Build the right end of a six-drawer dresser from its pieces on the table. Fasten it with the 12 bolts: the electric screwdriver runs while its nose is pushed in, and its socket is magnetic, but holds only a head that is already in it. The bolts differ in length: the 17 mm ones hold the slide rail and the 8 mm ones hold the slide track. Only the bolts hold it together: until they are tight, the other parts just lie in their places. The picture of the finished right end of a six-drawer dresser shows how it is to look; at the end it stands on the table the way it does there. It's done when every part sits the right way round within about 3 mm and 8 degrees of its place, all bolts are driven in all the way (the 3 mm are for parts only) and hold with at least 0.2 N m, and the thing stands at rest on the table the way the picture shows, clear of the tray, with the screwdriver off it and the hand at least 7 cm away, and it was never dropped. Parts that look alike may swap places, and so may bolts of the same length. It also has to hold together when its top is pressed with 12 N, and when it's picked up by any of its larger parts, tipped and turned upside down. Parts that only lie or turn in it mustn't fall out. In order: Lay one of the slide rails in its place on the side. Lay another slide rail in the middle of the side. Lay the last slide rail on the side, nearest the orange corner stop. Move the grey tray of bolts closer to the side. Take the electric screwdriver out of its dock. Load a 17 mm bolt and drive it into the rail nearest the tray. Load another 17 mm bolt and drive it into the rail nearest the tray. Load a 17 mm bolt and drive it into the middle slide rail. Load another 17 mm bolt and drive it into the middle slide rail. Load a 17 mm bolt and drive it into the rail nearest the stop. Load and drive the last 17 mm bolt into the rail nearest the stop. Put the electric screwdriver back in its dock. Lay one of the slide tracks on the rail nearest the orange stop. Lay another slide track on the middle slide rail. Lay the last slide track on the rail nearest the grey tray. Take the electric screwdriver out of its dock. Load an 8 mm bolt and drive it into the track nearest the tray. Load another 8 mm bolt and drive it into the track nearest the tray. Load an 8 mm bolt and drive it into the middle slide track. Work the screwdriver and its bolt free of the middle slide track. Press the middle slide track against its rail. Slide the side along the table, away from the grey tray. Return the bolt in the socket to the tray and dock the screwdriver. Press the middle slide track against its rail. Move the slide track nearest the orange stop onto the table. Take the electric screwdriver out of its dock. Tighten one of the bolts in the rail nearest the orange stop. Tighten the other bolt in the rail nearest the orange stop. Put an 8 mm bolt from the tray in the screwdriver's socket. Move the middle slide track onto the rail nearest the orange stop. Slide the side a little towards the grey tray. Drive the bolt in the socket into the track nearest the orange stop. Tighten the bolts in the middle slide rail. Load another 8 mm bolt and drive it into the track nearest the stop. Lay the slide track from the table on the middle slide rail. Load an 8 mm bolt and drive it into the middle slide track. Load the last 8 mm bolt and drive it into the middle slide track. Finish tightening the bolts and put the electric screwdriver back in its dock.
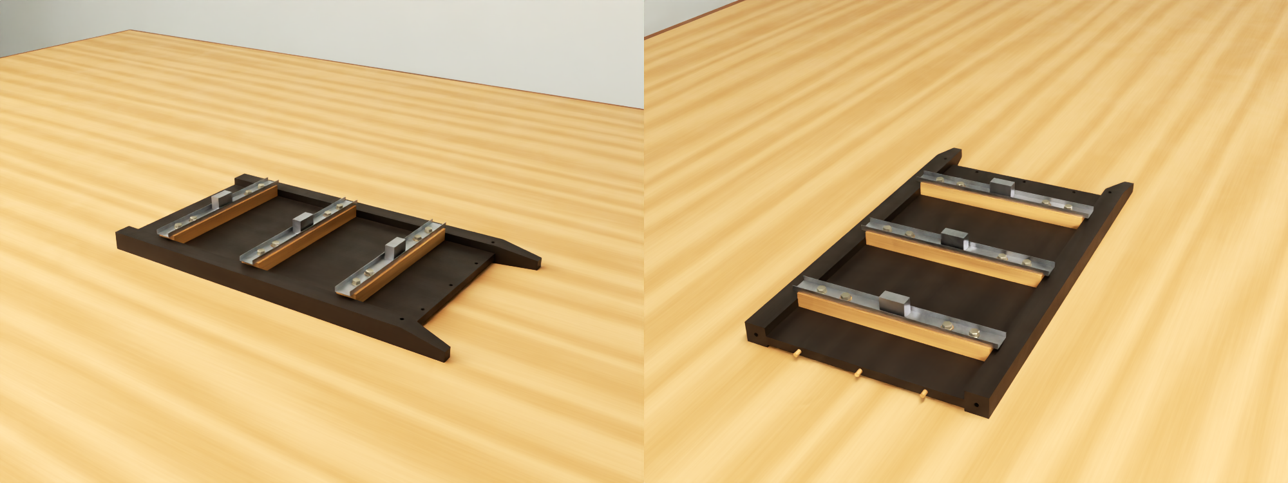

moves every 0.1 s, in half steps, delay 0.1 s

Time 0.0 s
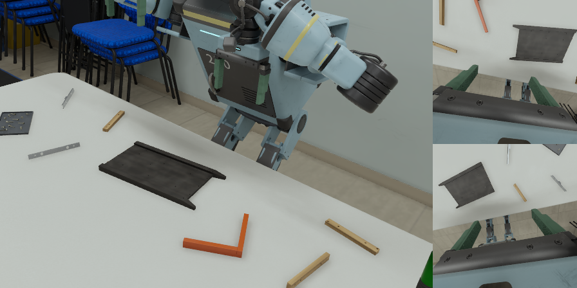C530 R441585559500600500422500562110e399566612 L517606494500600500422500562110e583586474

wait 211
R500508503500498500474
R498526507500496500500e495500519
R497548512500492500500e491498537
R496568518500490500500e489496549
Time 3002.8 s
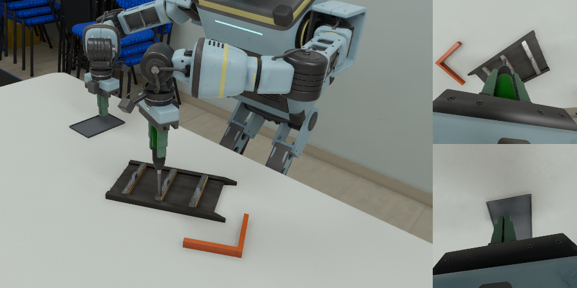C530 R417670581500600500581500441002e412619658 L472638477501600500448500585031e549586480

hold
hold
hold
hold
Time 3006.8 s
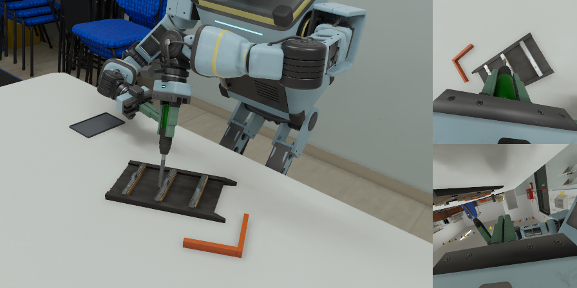C530 R467651544577517439562496578002e434650654 L475635494492591458446531578031e548580481

R514500492494500499500 L495444588528500494500e473476518
R514500492494500499500e511510491 L497438588528500494500
R515502491496500501500 L498438585529500495500e475478517
R517504489e507514489 L499444587529500492500
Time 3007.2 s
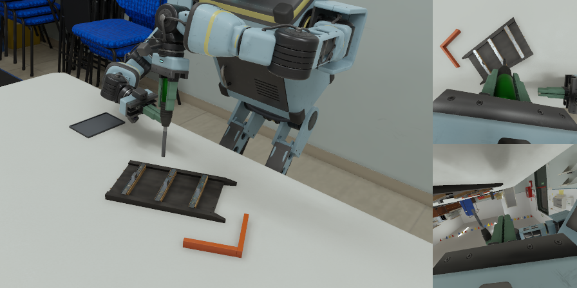C530 R470651542578514439562499578002e437651652 L473624511495597476447518583031e542575485

R516498488 L493442586526500495500
R514502489 L491450583525500496500
R513508490 L495480569518500497500
R508502491 L495496552
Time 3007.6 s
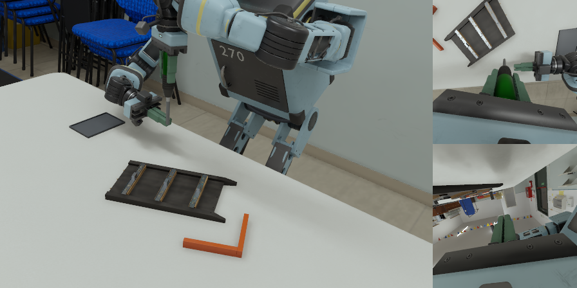C530 R474652540578514438562500578002e438654650 L473613529500600496448503585031e536572489

R505500494 L497506532
hold
hold
L500498497502500499500
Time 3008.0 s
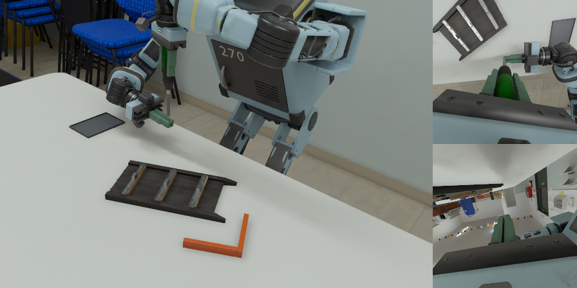C530 R475652538578514438562500578002e438654649 L472613537500600499448501585031e532572492

hold
L500498500
hold
hold
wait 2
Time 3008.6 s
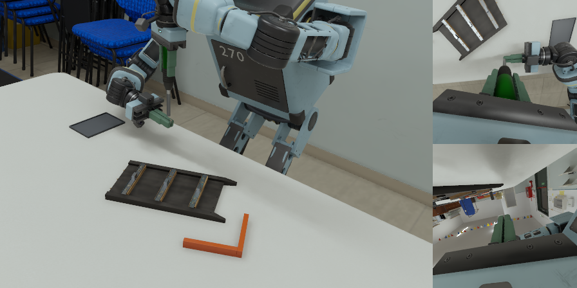C530 R475652538578514438562500578002e438654649 L472613537501600500448500585031e532572492

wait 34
L501502502
L502508503
L504512505
L505510504
L505506504
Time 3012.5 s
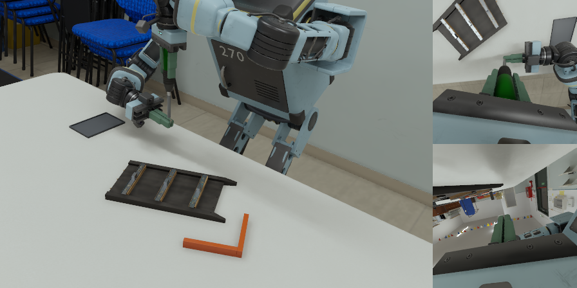C530 R475652538578514438562500578002e438654649 L472615537501600500448501585031e532573492

hold
hold
hold
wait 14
L503502500
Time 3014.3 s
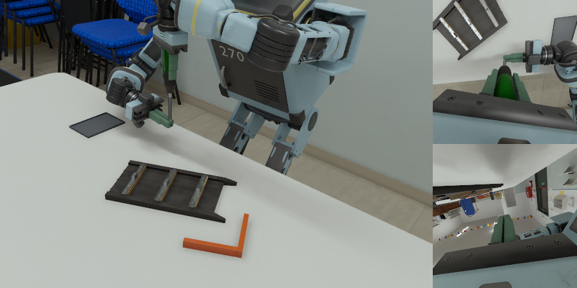C530 R475652538578514438562500578002e438654649 L473616538501600500448500585031e533574491

L503506500
L502506499
L502506499
L502508499
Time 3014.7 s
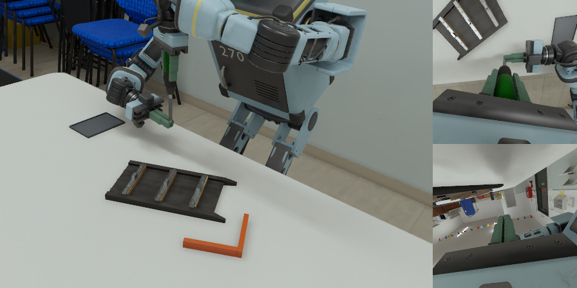C530 R475652538578514438562500578002e438654649 L473617538501600500448500585031e533574491

R500496500 L502512499
L502512499
L500512500
L500512500
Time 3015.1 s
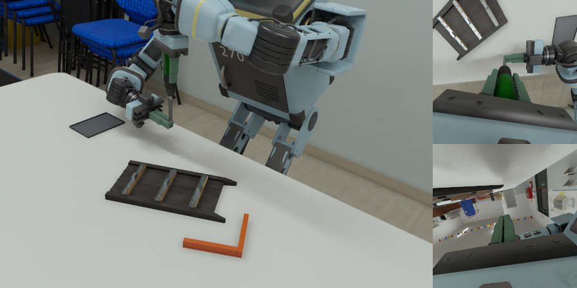C530 R475653538577515438562500578002e438654649 L473618538501600500448500585031e533575491

hold
hold
hold
L500502500
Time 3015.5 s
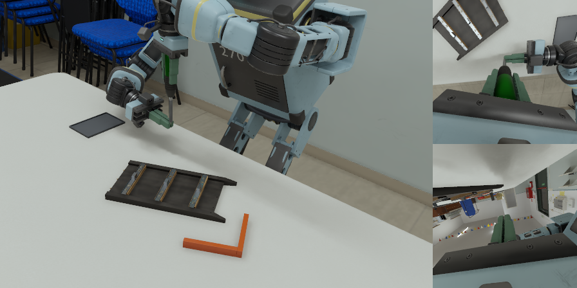C530 R475653538577515438562500578002e438654649 L473619538501600500448501585031e533576491

L498498501
L498494501
L498492501
L498494501
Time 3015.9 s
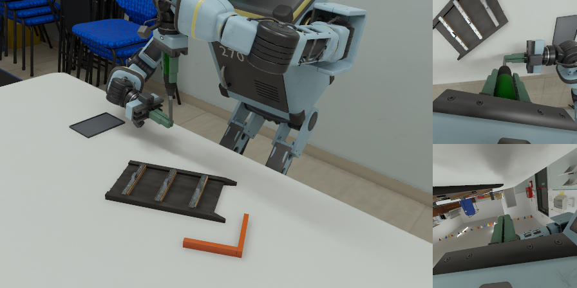C530 R475652538578514438562500578002e438654649 L473617538501600500448501585031e533575491

hold
hold
hold
hold
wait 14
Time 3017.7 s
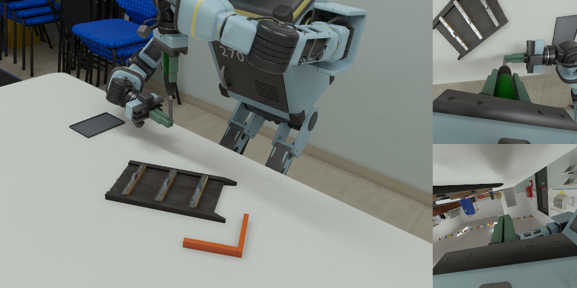C530 R475652538578513438562500578002e438654649 L473617538501600500448501585031e533575491

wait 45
R500502500500500500514
R500502500500500500507
hold
hold
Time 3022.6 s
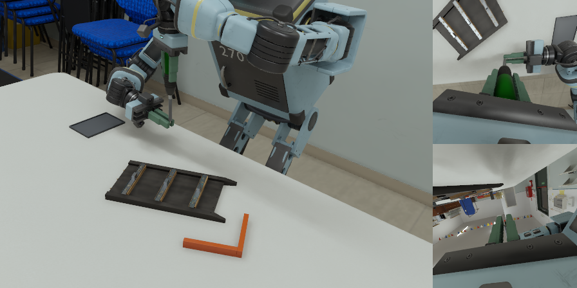C530 R475652539578513438562500578008e439654649 L473617538501600500448500585031e533575491

R492496506
R478490517
R459484532499498508540
R442482545494496522540
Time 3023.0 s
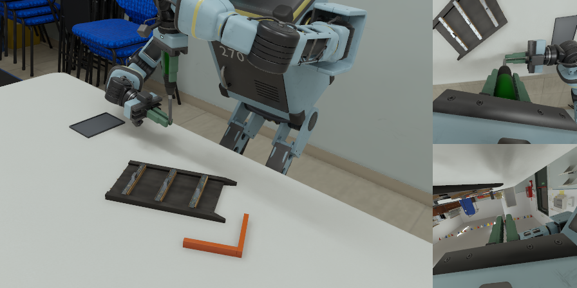C530 R473651540577514438562500578008e438653650 L473617538501600500448500585031e533575491

R435484550490490543540 L503502490
R438492551486484567540 L505508471
R444494548484476581528 L509514443
R447496549484466583500 L510518419
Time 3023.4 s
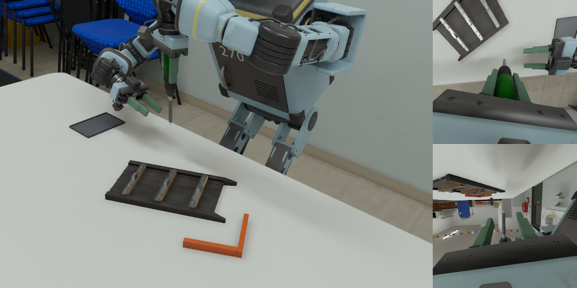C530 R460648550574533442553524581056e428643658 L474618535501600500448500585031e534576490

R447494549487460581500 L512522405
R447496549490454579500 L512524405
R448494550495450575500 L509524417
R445492550500444571500 L506522439
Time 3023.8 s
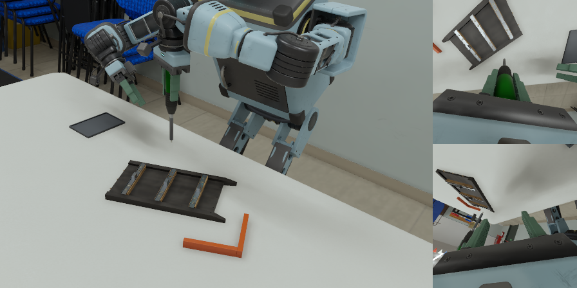C530 R449647561557569455504552585070e418629660 L476623516501600500448500585031e544580483

R444490548504440568500 L503520458
R446490547509436564500 L501518466
R448490548515434559500 L501518472
R450490546520432555500e476456476 L501522482e509506495
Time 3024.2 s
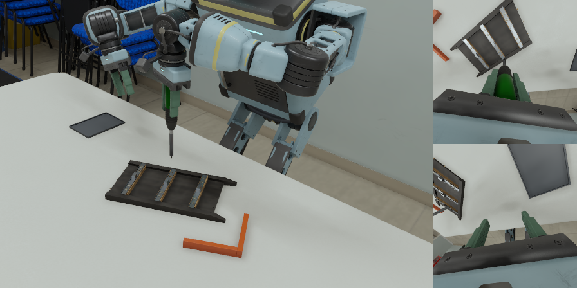C530 R437646572530592476444537574070e412619657 L477628506501600500448500585031e549583481

R455492540522440544500e475442484 L501526492
R465492533519454531500e480446490 L502522499
R480494520513472517500e488466494 L501514502
R492496509
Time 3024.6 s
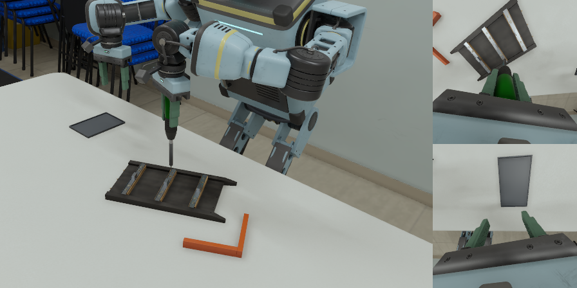C530 R427644580504600498410504544070e407609654 L477633503501600500448500585031e550585480

R498498501501498502500
hold
L500498500
hold
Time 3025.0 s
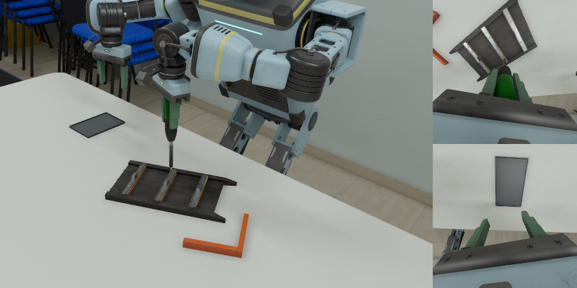C530 R426643581500600500408500540070e407607653 L477634503501600500448500585031e550586480

hold
hold
hold
hold
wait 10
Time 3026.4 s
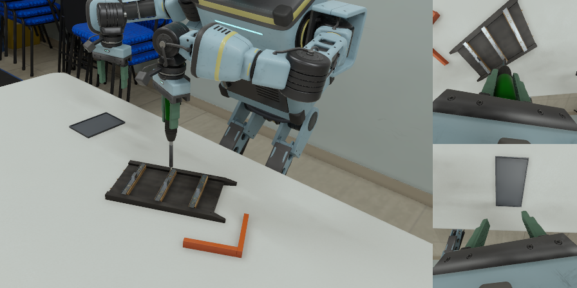C530 R426643581501600500408500540070e407607653 L477634503501600500448500585031e550586480

hold
hold
hold
hold
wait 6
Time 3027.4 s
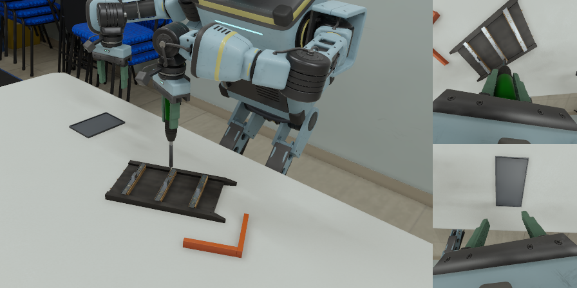C530 R426643581501600500408500540070e407607653 L477634503501600500448500585031e550586480

hold
hold
hold
hold
hold
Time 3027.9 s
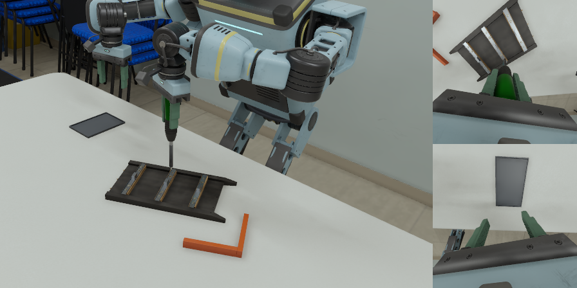C530 R426643581500600500408500540070e407607653 L477634503501600500448500585031e550586480

hold
hold
hold
hold
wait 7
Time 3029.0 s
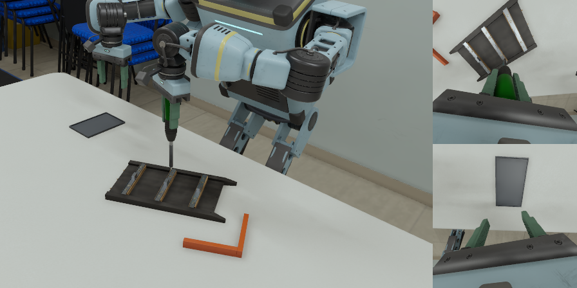C530 R426643581501600500408500540070e407607653 L477634503501600500448500585031e550586480

hold
hold
hold
hold
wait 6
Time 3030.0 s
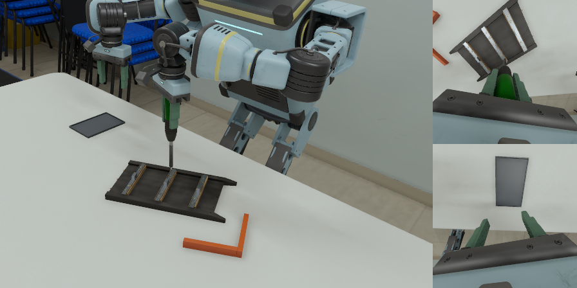C530 R426643581501600500408500540070e407607653 L477634503501600500448500585031e550586480

hold
hold
hold
hold
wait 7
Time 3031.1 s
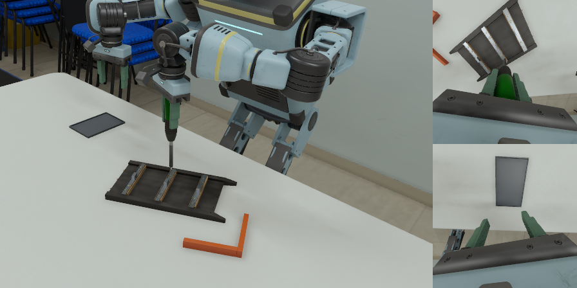C530 R426643581501600500408500540070e407607653 L477634503501600500448500585031e550586480

hold
L503500500
L506502501
L506504501
L504506499
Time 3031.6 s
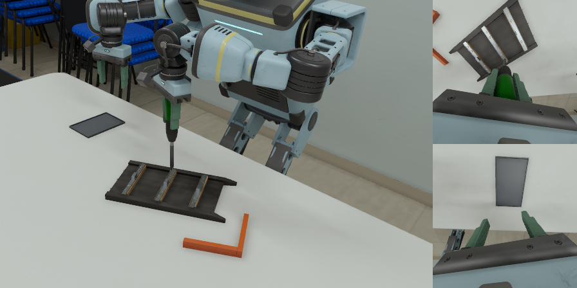C530 R426643581501600500408500540070e407607653 L478634503501600500448500585031e550586480

L503506500
L503506500
hold
L500500500
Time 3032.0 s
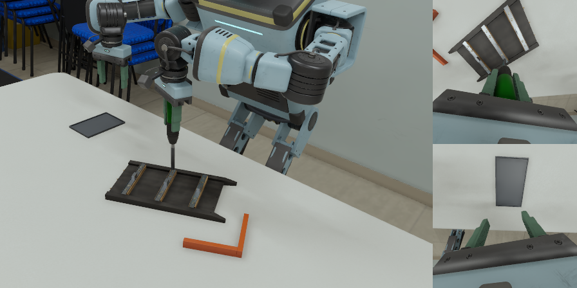C530 R426643581501600500408500540070e407607653 L478636503501600500448500585031e551587479

hold
L500500500
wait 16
L498498501
hold
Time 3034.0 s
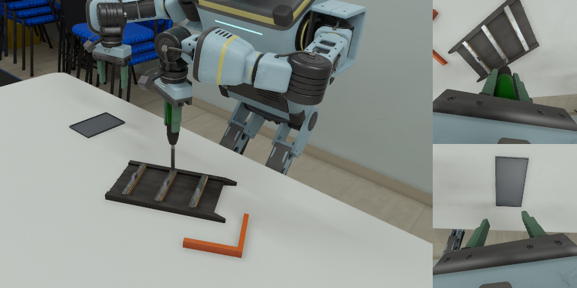C530 R426643581500600500408500540070e407607653 L478636503501600500448500585031e551587479

L498500501
hold
hold
hold
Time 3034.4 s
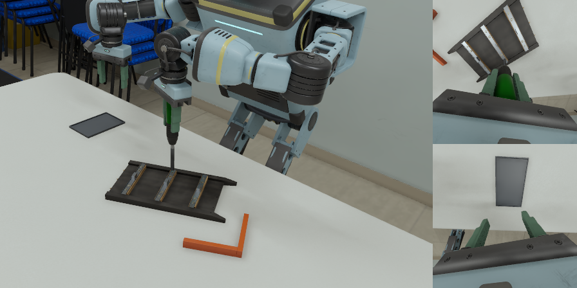C530 R426643581501600500408500540070e407607653 L478636503501600500448500585031e551587480

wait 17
L498500501
L498502501
L500504500
L502504499
hold
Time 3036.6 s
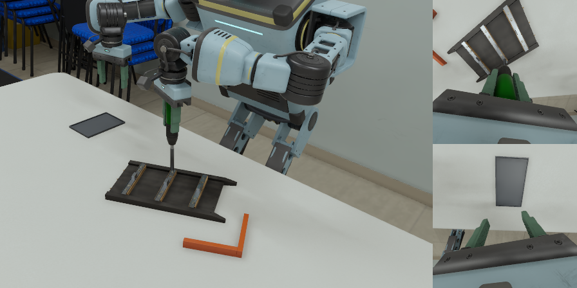C530 R426643581500600500408500540070e407607653 L478637503501600500448500585031e551587480

hold
hold
hold
hold
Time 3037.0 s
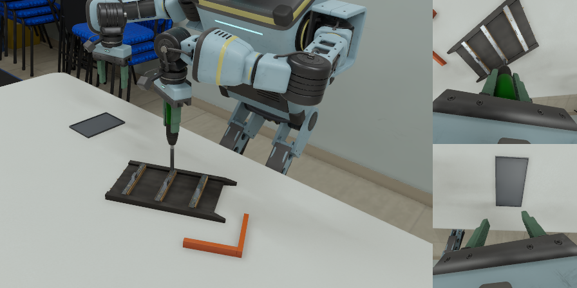C530 R426643581500600500408500540070e407607653 L478637503501600500448500585031e551587480

hold
hold
hold
hold
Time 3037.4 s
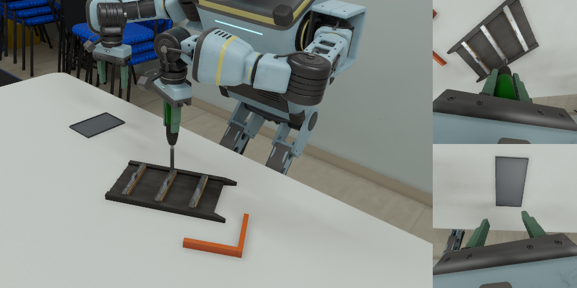C530 R426643581500600500408500540070e407607653 L478637503501600500448500585031e551587480

hold
hold
hold
hold
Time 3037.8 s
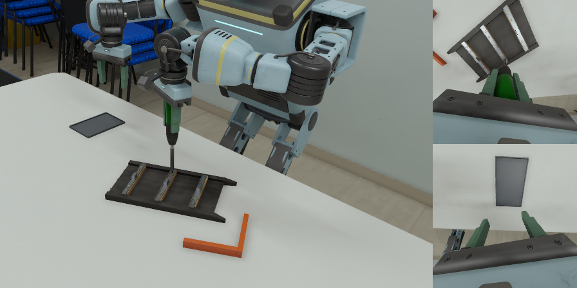C530 R426643581500600500408500540070e407607653 L478637503500600500448500585031e551587480

hold
hold
hold
hold
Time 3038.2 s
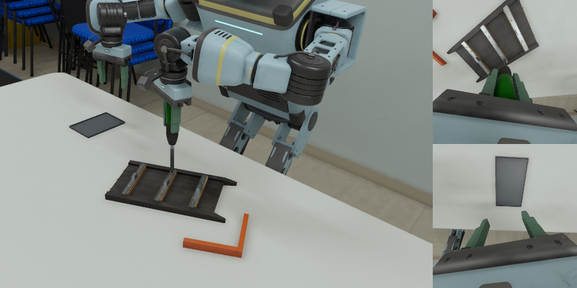C530 R426643581500600500408500540070e407607653 L478637503500600500448500585031e551587480

hold
hold
hold
hold
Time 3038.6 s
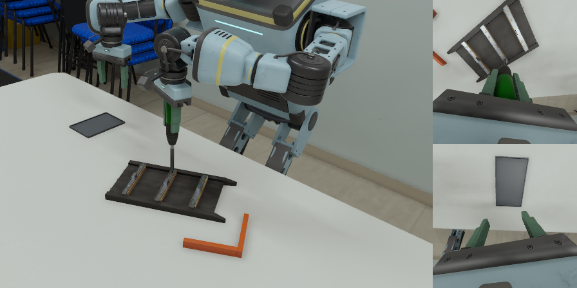C530 R426643581500600500408500540070e407607653 L478637503500600500448500585031e551587480

hold
hold
hold
hold
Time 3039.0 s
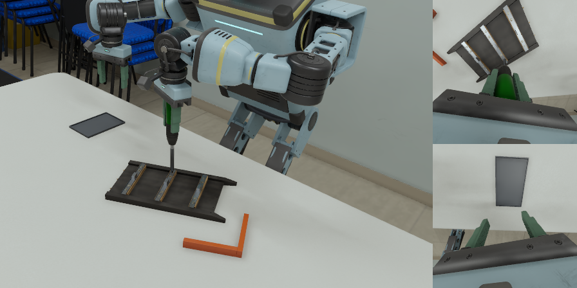C530 R426643581500600500408500540070e407607653 L478637503500600500448500585031e551587480

hold
hold
hold
hold
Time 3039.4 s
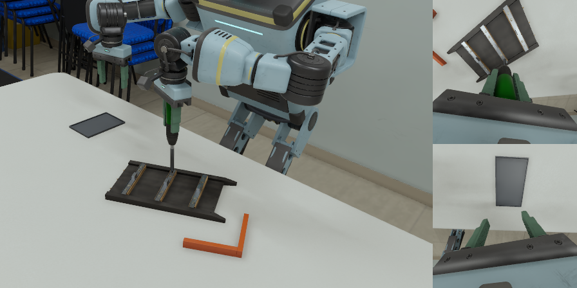C530 R426643581500600500408500540070e407607653 L478637503500600500448500585031e551587480

hold
hold
hold
hold
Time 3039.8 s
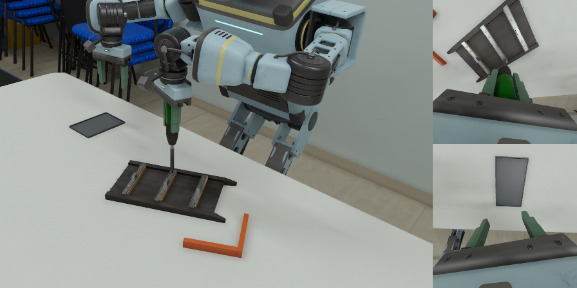C530 R426643581500600500408500540070e407607653 L478637503500600500448500585031e551587480

hold
hold
hold
hold
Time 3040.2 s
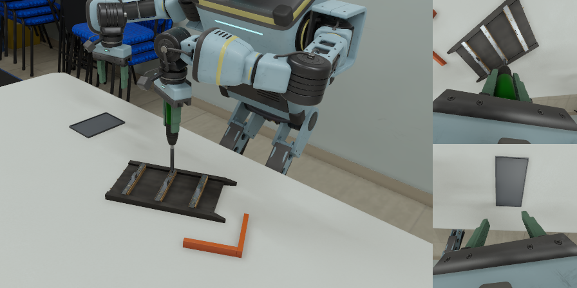C530 R426643581500600500408500540070e407607653 L478637503500600500448500585031e551587480

hold
hold
hold
hold
